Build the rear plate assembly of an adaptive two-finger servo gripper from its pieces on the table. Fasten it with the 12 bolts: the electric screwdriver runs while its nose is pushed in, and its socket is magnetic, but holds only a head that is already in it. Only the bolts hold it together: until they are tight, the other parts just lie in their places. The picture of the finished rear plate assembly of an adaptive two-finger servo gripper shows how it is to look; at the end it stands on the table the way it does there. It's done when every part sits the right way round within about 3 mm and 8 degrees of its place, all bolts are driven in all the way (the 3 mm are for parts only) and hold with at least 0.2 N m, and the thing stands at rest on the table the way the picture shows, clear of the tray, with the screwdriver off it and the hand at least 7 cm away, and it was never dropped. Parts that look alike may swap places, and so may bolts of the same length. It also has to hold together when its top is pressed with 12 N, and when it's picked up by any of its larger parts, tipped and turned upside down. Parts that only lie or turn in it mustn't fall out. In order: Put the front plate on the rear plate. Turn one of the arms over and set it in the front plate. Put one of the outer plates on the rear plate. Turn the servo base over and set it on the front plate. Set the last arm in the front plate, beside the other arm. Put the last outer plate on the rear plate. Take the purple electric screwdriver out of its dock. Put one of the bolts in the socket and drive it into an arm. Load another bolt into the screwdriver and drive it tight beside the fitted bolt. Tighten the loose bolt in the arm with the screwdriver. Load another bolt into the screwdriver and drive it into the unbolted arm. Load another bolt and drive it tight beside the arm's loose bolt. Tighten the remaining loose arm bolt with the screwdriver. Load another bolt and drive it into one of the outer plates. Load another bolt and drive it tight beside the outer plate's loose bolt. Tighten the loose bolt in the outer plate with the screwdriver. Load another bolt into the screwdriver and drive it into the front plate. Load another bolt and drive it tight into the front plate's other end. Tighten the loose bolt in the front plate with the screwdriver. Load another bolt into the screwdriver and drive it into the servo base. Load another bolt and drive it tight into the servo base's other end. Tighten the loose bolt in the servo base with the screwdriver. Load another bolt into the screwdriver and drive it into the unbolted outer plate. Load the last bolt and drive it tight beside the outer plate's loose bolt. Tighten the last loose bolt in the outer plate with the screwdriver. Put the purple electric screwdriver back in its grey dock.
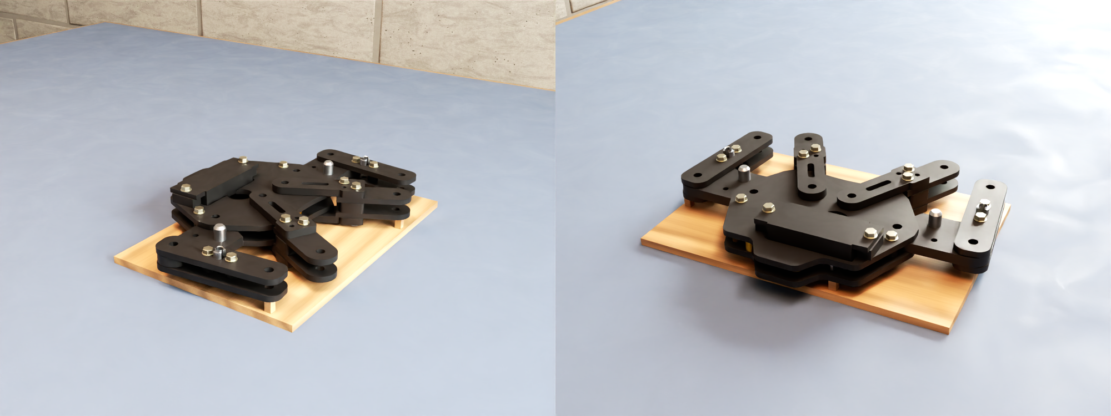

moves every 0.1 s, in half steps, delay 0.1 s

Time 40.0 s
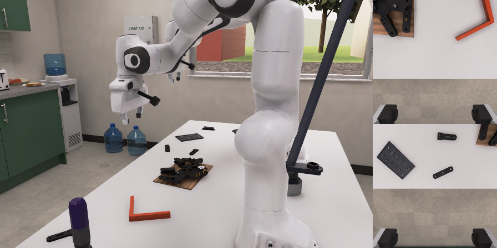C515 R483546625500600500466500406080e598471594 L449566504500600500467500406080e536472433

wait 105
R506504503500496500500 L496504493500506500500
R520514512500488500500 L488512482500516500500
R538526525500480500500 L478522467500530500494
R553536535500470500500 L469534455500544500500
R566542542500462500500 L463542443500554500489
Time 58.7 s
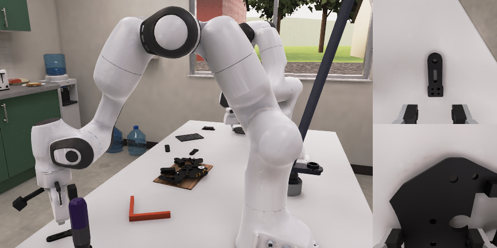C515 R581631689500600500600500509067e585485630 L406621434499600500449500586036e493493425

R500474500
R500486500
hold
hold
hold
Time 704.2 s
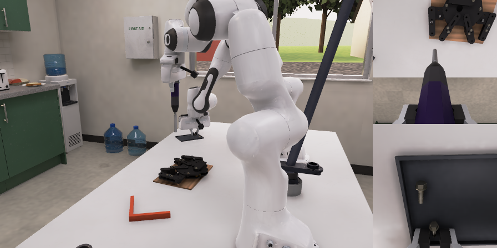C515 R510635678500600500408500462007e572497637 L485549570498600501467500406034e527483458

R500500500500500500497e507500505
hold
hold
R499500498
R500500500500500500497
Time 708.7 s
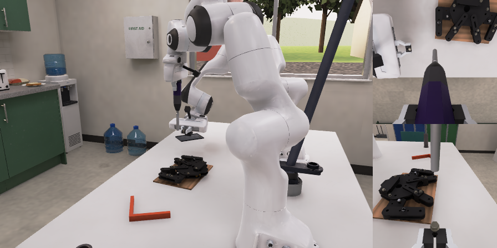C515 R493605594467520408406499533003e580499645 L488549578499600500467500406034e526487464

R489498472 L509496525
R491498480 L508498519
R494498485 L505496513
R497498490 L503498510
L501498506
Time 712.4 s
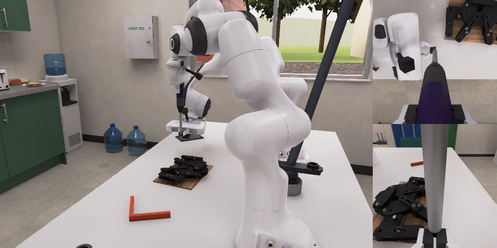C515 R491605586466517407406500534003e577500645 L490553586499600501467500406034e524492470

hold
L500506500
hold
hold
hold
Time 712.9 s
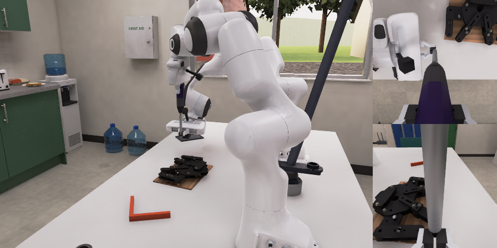C515 R491605586466517407406500534003e577500645 L491554586498600501467500406034e524492470

hold
hold
hold
hold
hold
hold
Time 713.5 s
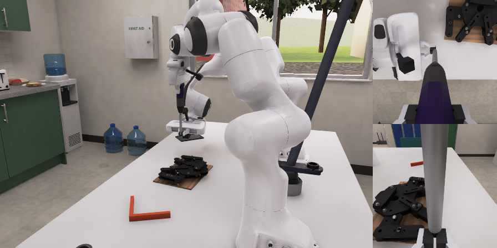C515 R491605586466517407406500534003e577500645 L491554586498600501467500406034e524492470

hold
hold
hold
hold
hold
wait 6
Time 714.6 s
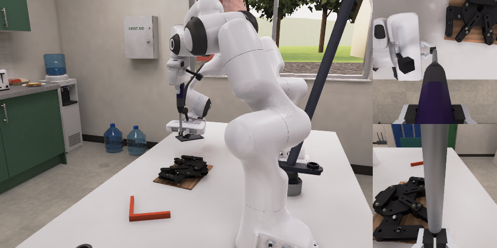C515 R491605586466517407406500534003e577500645 L491554586498600501467500406034e524492470

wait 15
R500498500500500500514
R500498500500500500508 L500502500
L500498500
L500494500
L502488499
R503502505500498500500 L502478499
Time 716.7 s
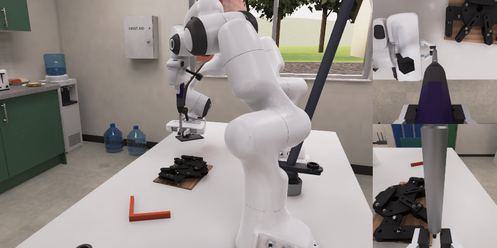C515 R490605585466517407406500534011e578500645 L491553586499600501467500406034e524492470

R504504512503496501500 L501468497
R503506510507492501500 L512464484
R498506501511490499500 L527468465
R498506492513486500500 L543486445
R497506486516482500500 L553508429
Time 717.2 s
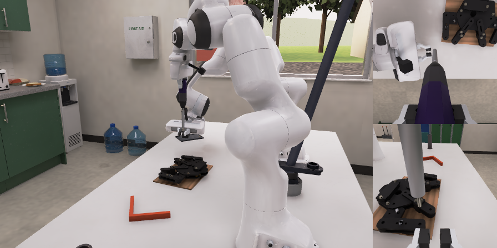C515 R491606587473522406404498528011e577499644 L494547580498600501467501406034e527488466

R495506482516478500500 L554538431
R492506481513478500500 L543560441
R495508482513478500500 L529574462
R495508482513478500500 L515570481
R494506480512476501500 L505558493
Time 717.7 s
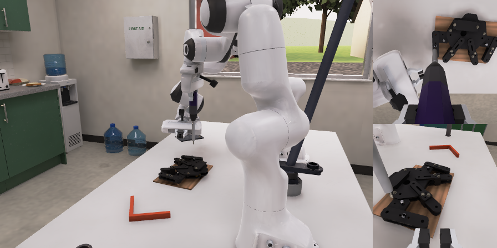C515 R490608582492535407400496507011e571498639 L506561566498600501467500406034e535478453

R494508480509476500500 L502544499
R494508480508476498500 L501532502
R494508480506474499500 L501524502
R494508480506474499500 L500516500
R494508480504476500500 L502512499
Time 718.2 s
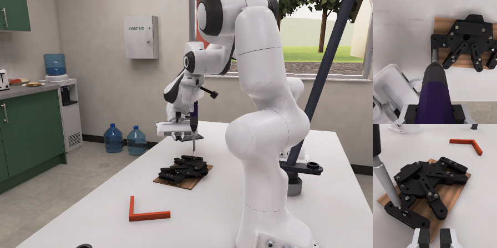C515 R488610577514541410401497484011e564501635 L506571566498600501467500406034e533480456

R495508482502476499500 L500508500
R496508484501474497500 L500506500
R496506480501474497500e471530497
R496506480499476498500
R497510481498476496500
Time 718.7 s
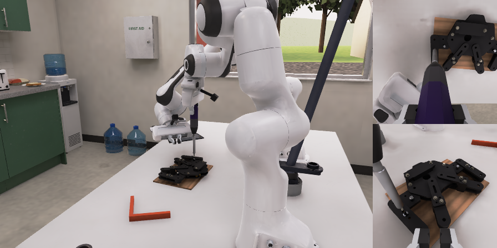C515 R487612572535543417408499461011e556507633 L506574566498600501467500406034e533480456

R498512479495476496503
R498520476495478496500
R501526477495482496497
R506530477496488497500
R508532485
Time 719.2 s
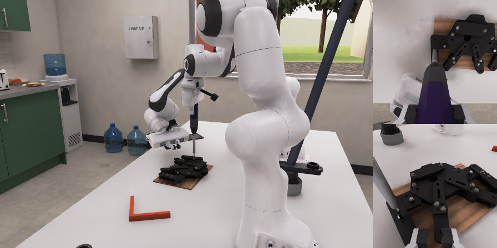C515 R487617566552538424417500444013e548517630 L506574566498600501467500406034e533480456

R507526487500498500500
R507520492
R505514493
R504510495
hold
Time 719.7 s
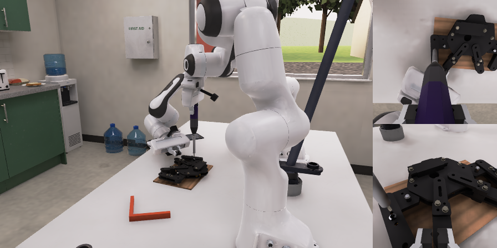C515 R489623563554538424418500442006e545521629 L506574566498600501467500406034e533480456

R501502497
hold
hold
hold
hold
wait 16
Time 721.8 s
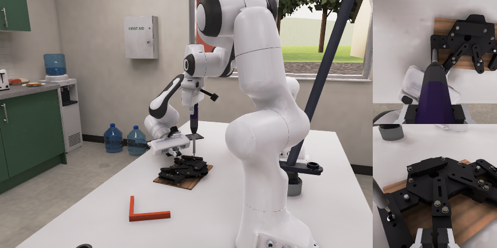C515 R489623563553538424418500442006e545522629 L506574566498600501467500406034e533480456

hold
L500498500
R501502502 L500500500
L500502500
R501504502 L500504500
R500504500 L498502501
L500504500
R499502498 L500506500
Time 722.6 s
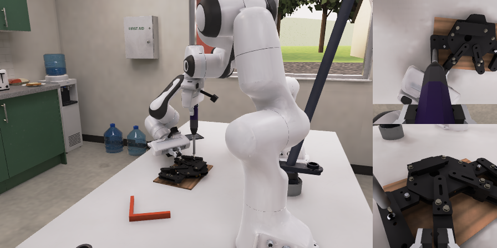C515 R489624563554538424418500442006e545522629 L506575566498600501467500406034e532480457

hold
hold
hold
hold
hold
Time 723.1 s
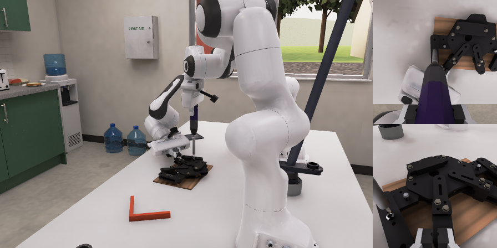C515 R489624563554538424418500442006e544522629 L506575566498600501467500406034e532480457

hold
hold
hold
hold
L500498500
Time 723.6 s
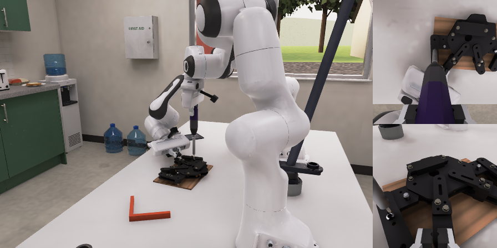C515 R489624563553538424418500442006e545522629 L506575566498600501467500406034e532480457

L500492500
hold
L501492502
L501496502
L501498502
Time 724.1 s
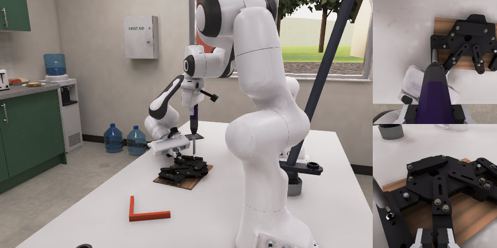C515 R489624563553538424418500442006e545522629 L506574566499600501467500406034e532480457

L500504500
L499508498
L499506498
hold
hold
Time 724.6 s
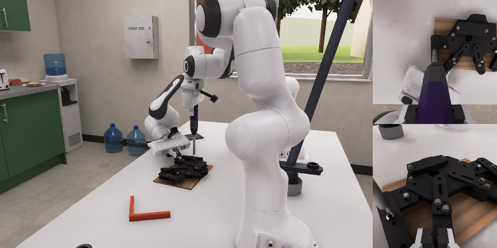C515 R489624563553538424418500442006e545522629 L506575566499600501467500406034e532481457

hold
hold
hold
hold
hold
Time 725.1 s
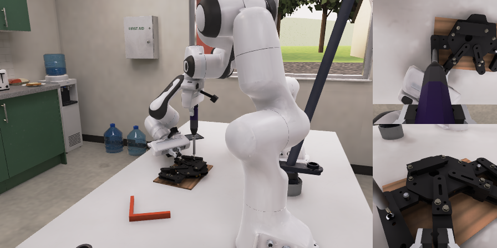C515 R489624563553538424418500442006e545522629 L506575566499600501467500406034e532481457

hold
L500502500
L500496500
L500492500
hold
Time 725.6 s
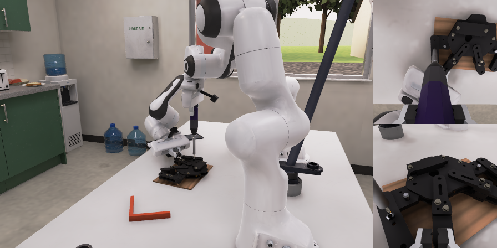C515 R489624563554538424418500442006e545522629 L506575566499600501467500406034e532480457

hold
hold
L498500501
L498506501
L500508500
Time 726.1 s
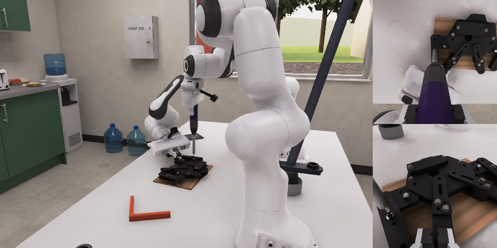C515 R489624563553538424418500442006e545522629 L506575566498600501467500406034e532480457

hold
hold
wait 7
L501498502
L501500502
L501502502
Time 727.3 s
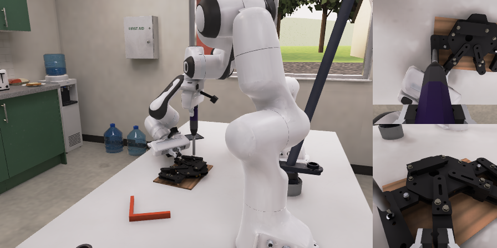C515 R489624563553538424418500442006e545522629 L506576566498600501467500406034e532481457

L501506502
L500506500
L500506500
hold
hold
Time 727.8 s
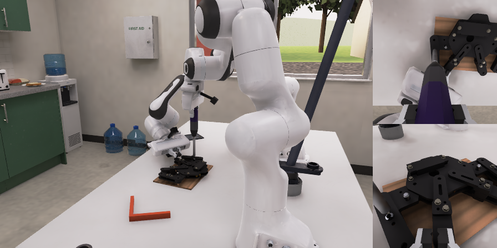C515 R489624563553538424418500442006e545522629 L506577566498600501467500406034e532481458

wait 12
L500498500
L500496500
L500494500
L499496498
L500498500
L500502500
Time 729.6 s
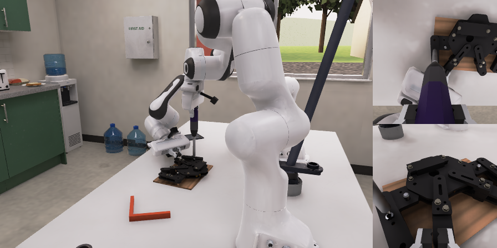C515 R489624563553538424418500442006e545522629 L506577566499600501467500406034e532481458

L500502500
hold
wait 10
L500504500
L500508500
R500502500 L500510500
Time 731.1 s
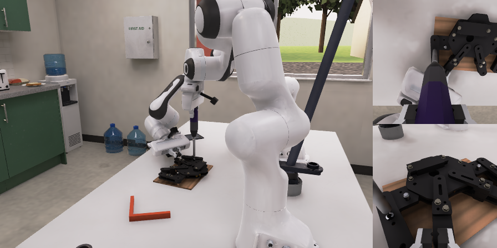C515 R489624563553538424418500442006e545522629 L506578566498600501467500406034e532481458

R500504500 L502510499
hold
R500502500 L499508498
hold
R500502500
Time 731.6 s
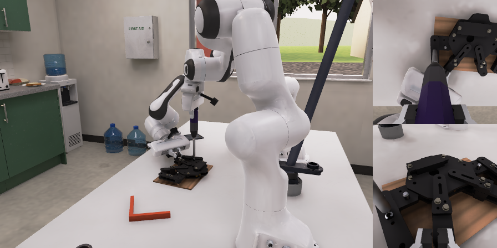C515 R489625563553538424418500442006e544523629 L506578566498600501467500406034e532481458

R500504500
hold
hold
hold
hold
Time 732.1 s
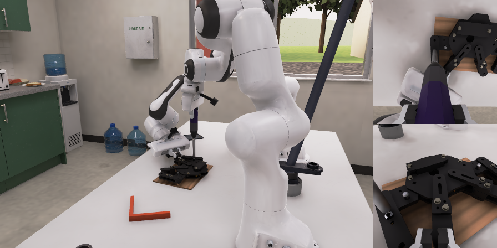C515 R489625563554538424418500442006e544523629 L506578566498600501467500406034e531481458

hold
hold
hold
hold
hold
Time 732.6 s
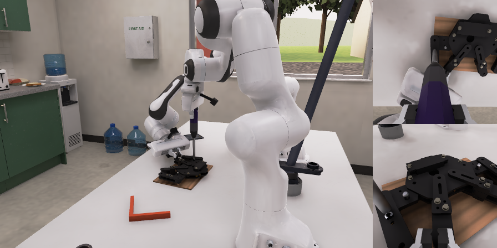C515 R489625563554538424418500442006e544523629 L506579566498600501467500406034e531481458

hold
hold
hold
hold
hold
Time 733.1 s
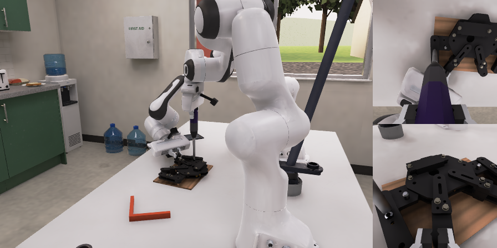C515 R489625563554538424418500442006e544523629 L506579566498600501467500406034e531481458

hold
hold
hold
hold
hold
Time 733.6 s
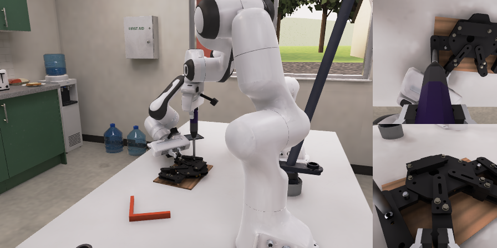C515 R489625563554538424418500442006e544523629 L506579566498600501467500406034e531481458

hold
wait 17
L500502500
L500498500
L500492500
L502486499
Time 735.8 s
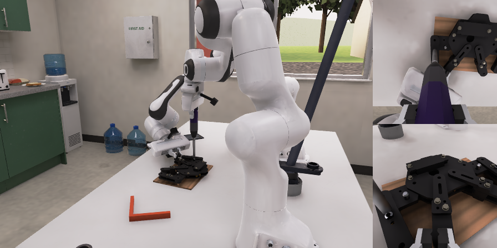C515 R489625563554538424418500442006e544523629 L506578566498600501467500406034e531481458

L500476500
L501466502
R501500502 L501466502
R498486505 L501466502
R497468511 L498466501
